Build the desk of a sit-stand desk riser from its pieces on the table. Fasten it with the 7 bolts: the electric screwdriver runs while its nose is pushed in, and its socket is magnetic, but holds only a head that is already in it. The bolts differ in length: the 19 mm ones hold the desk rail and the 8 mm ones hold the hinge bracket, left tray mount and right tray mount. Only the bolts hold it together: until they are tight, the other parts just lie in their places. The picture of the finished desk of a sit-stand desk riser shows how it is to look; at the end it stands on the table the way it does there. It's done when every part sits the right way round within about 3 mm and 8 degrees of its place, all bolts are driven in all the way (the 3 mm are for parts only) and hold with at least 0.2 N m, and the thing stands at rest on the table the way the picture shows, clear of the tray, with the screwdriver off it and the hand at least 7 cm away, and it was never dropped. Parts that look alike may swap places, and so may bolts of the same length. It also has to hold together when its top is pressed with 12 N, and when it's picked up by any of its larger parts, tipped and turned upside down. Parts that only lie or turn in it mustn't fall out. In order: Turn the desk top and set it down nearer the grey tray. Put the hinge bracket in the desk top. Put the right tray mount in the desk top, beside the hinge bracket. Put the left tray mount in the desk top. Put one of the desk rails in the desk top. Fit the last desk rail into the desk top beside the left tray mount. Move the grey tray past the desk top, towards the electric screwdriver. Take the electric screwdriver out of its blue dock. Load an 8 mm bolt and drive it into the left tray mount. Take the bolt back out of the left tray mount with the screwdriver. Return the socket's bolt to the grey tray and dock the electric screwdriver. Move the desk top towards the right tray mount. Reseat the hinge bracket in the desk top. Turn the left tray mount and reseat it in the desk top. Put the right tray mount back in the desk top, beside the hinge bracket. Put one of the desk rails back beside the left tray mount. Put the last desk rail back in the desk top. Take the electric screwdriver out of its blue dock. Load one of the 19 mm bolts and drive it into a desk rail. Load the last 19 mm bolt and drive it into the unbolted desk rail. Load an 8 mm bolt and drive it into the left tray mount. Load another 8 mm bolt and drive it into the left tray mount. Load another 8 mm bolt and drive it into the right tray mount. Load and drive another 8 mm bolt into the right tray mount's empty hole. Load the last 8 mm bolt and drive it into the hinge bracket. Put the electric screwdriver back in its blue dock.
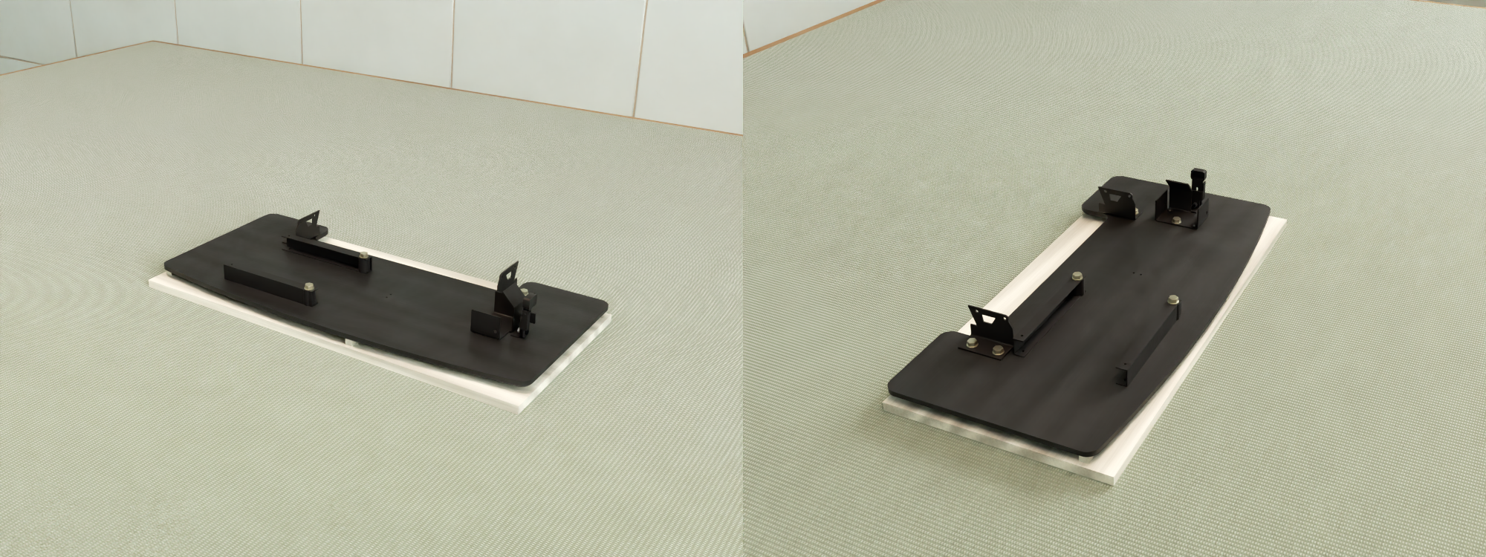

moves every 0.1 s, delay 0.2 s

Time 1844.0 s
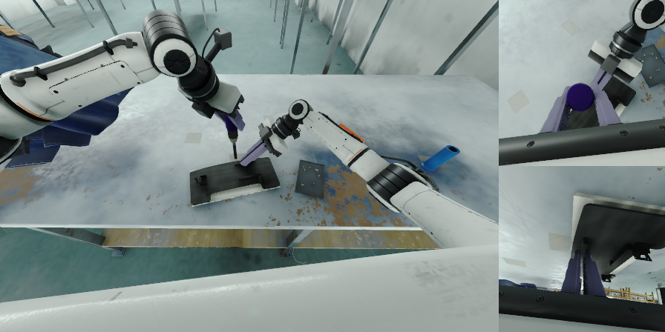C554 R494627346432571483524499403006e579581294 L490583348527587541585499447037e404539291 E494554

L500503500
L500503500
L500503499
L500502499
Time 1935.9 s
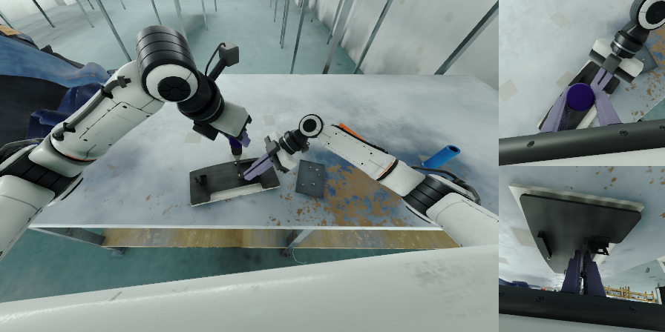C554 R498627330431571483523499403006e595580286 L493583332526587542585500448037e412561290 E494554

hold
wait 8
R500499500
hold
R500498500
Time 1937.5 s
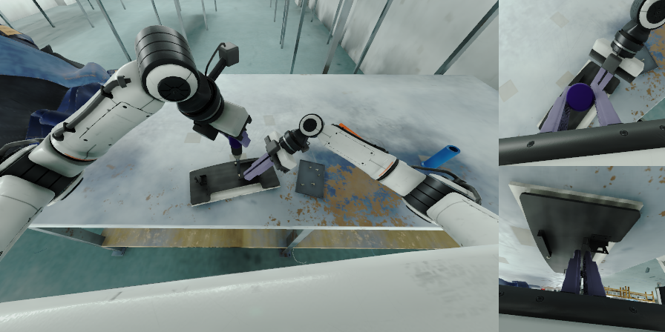C554 R498626330431571483523499403006e595580287 L493583332526587542585500448037e412561290 E494554

hold
hold
hold
hold
hold
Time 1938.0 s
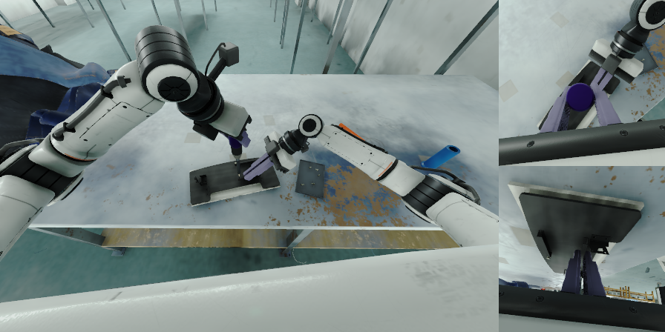C554 R497626330431571483523499403006e595580287 L493583332526587542585500448037e412561290 E494554

hold
hold
hold
hold
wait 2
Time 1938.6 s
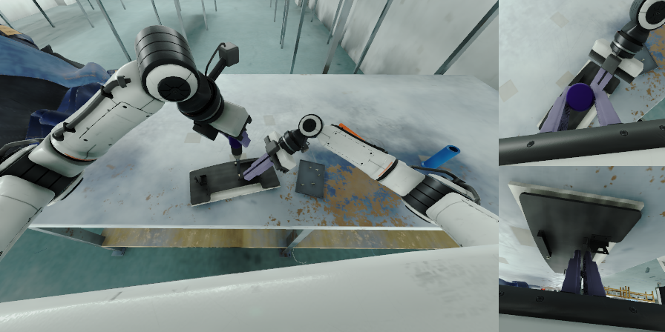C554 R497626330431571483523499403006e595580287 L493583332526587542585500448037e412561290 E494554

hold
hold
hold
hold
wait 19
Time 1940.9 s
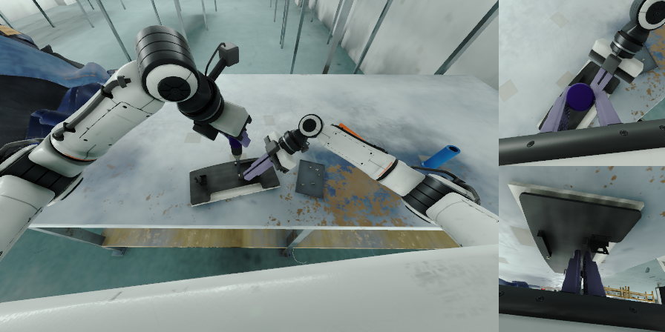C554 R497626330431571483523499403006e595580287 L493583332526587542585500448037e412561290 E494554

hold
R500499500
hold
R501499500
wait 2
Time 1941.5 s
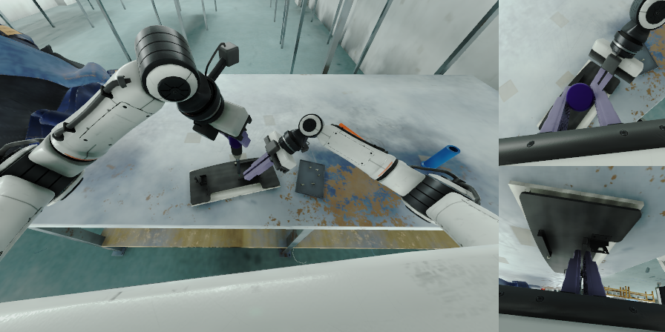C554 R497626330431571483523499403006e595580287 L493583332526587542585500448037e412561290 E494554

R500501500
hold
hold
hold
hold
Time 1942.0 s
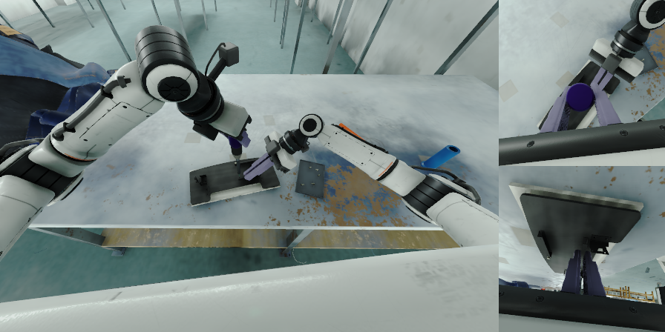C554 R498626330431571483523499403006e595580287 L493583332526587542585500448037e412561290 E494554

hold
hold
hold
hold
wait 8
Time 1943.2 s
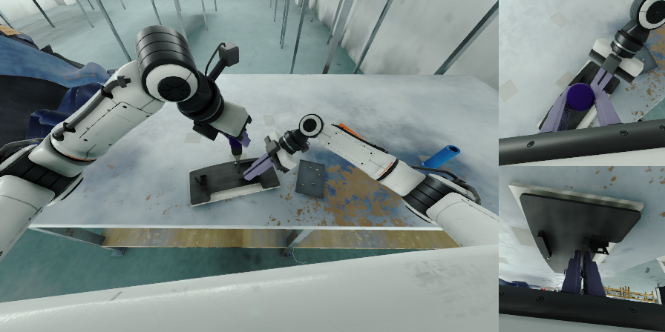C554 R498626330431571483523499403006e595580287 L493583332526587542585500448037e412561290 E494554

hold
hold
hold
hold
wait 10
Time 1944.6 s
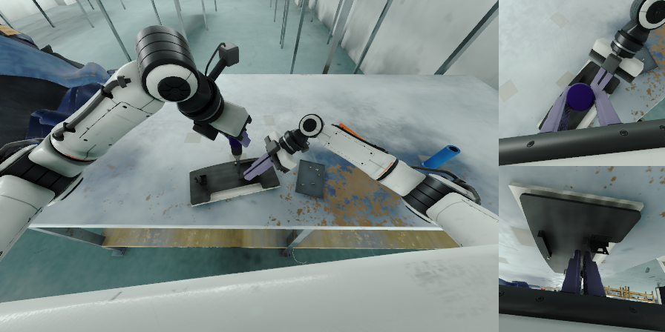C554 R498626330431571483523499403006e595580287 L493583332526587542585500448037e412561290 E494554

hold
hold
hold
hold
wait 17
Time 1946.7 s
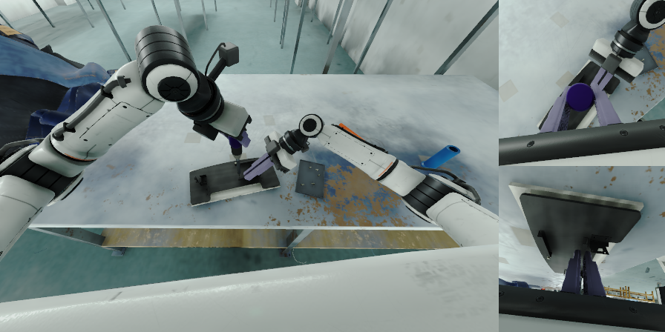C554 R498626330431571483523499403006e595580287 L493583332526587542585500448037e412561290 E494554

hold
hold
hold
hold
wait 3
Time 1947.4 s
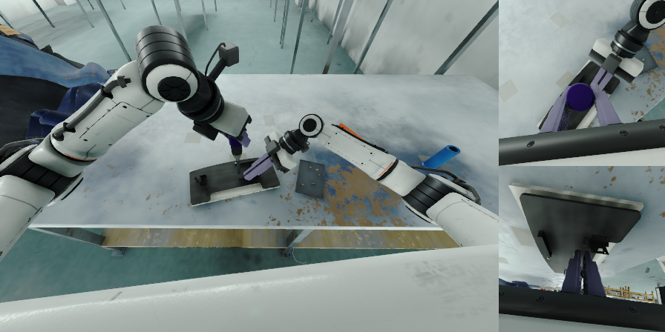C554 R498626330431571483523499403006e595580287 L493583332526587542585500448037e412561290 E494554

hold
hold
hold
hold
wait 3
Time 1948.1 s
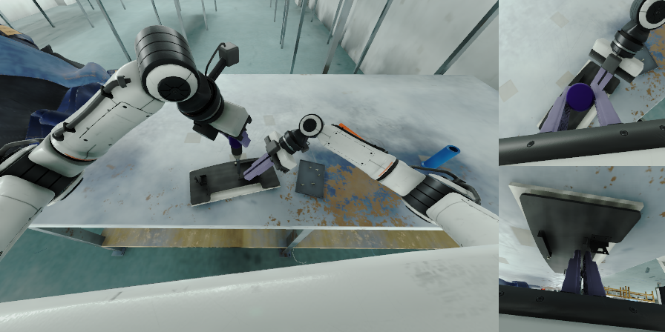C554 R498626330431571483523499403006e595580287 L493583332526587542585500448037e412561290 E494554

hold
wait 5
L500501500
L500503500
L500503500
